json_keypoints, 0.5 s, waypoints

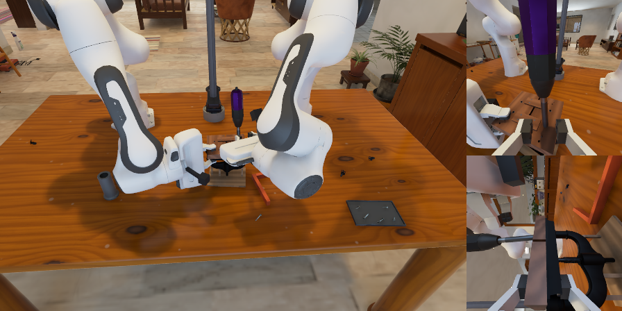R 446 -10 133, -40 92 0, 0 0 -100, 34. L 468 90 208, -91 -38 -16, -38 93 -2, 28. Camera 1118 3 669, -78 6 -63, 7 100 1
{"right": {"points": [493.2, -119.9, 133.0, 445.7, -9.6, 159.7, 445.9, -9.7, 105.9]}, "left": {"points": [577.3, 135.3, 228.1, 458.9, 112.3, 208.0, 476.9, 68.2, 209.0]}}

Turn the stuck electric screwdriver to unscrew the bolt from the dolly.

{"right": {"points": [493.2, -120.0, 133.4, 445.8, -9.7, 142.8, 445.9, -9.7, 122.8]}, "left": {"points": [577.2, 135.4, 228.3, 458.7, 112.4, 208.2, 476.7, 68.3, 209.2]}}
